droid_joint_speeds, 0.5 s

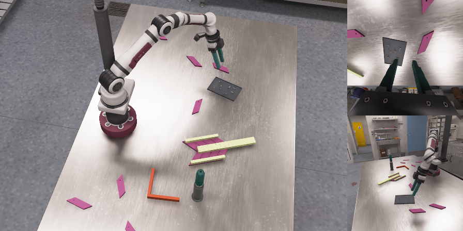R joints -50 54 64 -42 67 58, 416 371 109, 34 -12 -93, 25 97 -4, 39. Camera 445 -1022 1514, -11 59 -80, 98 19 1

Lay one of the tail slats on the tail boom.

[-0.14, 0.70, -0.97, -0.21, 0.34, 0.06, 0.51]
